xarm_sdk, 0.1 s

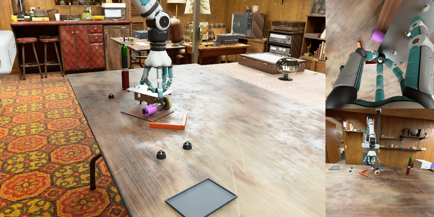R 641 121 129, 0 0 -100, 100 -1 0, 23, tips 0 -19 147, 98 -31 141, 12 17 147, -11 16 146, -98 -32 141. Base. Camera 230 -858 437, 38 86 -35, 92 -40 0
arm.set_servo_cartesian([641.3, 121.3, 128.6, -179.8, -0.1, 89.5])
arm.set_gripper_position(126)
arm.move_thumb(0.0, -19.3, 146.6)
arm.move_index(97.5, -31.5, 141.0)
arm.move_middle(11.9, 16.7, 146.7)
arm.move_ring(-11.0, 15.8, 146.5)
arm.move_little(-97.9, -31.7, 140.7)
base.move(0.0, 0.0, 0.0)

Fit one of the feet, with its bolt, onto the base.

arm.set_servo_cartesian([640.5, 120.8, 123.5, -179.8, -0.1, 89.5])
arm.set_gripper_position(47)
arm.move_thumb(0.0, -15.7, 144.8)
arm.move_index(97.5, -31.4, 141.1)
arm.move_middle(9.8, 13.4, 145.0)
arm.move_ring(-9.1, 13.4, 145.3)
arm.move_little(-97.6, -31.6, 140.9)
